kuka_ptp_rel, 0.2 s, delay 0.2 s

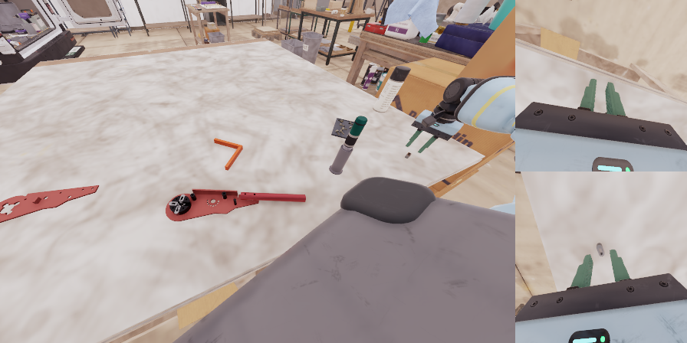R joints 140 96 -117 51 94 -82 40, 262 -824 54, 1 0 -100, 100 7 1, 32. L joints 126 87 -103 120 86 -82 30, 393 439 65, 0 0 -100, 7 100 0, 18. Torso joints 347. Base. Head -35 49. Camera 198 -45 485, 54 -38 -76, -57 -82 0

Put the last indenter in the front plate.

R: PTP_REL {A1 -1.46, A2 -0.76, A3 -2.45, A4 -0.70, A5 3.01, A6 2.53, A7 -1.64}
